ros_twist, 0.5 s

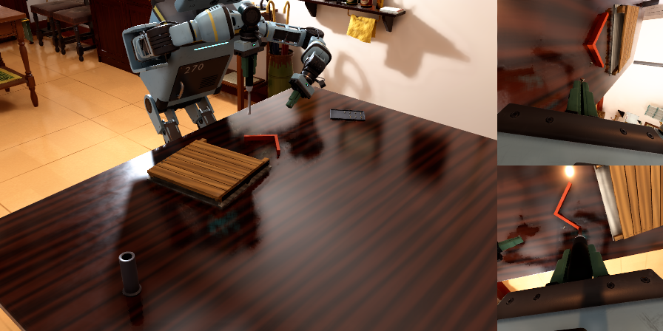R 518 -64 290, 0 -1 -100, 17 -99 1, 29. L 479 179 85, 14 -78 -60, -16 -62 77, 2. Base. Camera 1921 -1150 920, -69 53 -50, 61 79 0

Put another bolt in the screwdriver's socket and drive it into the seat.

right_twist: {linear: {x: 0.004, y: 0.113, z: 0.000}, angular: {x: 0.00, y: 0.00, z: 0.00}}
right_gripper: {position: 0.000}
left_twist: {linear: {x: 0.023, y: -0.109, z: 0.013}, angular: {x: -0.25, y: -1.06, z: -0.57}}
left_gripper: {position: 0.003}
cmd_vel: {linear: {x: 0.000, y: 0.000}, angular: {z: 0.000}}
